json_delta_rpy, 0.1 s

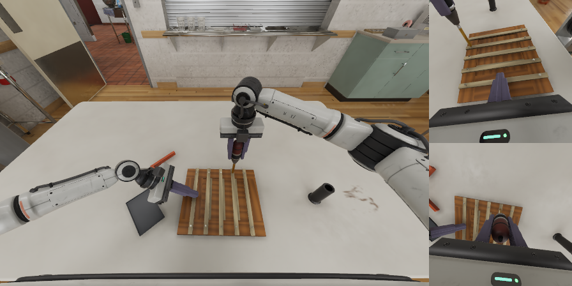R 481 -83 153, 0 0 -100, 1 -100 0, 37. L 378 80 33, 0 -72 -70, -100 1 -1, 0. Base. Head 0 48. Camera 148 0 593, 67 0 -74, 0 -100 0

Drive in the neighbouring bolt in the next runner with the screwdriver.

{"right": {"position": {"x": -0.1, "y": 0.1, "z": -1.8}, "grip": 0.00}}
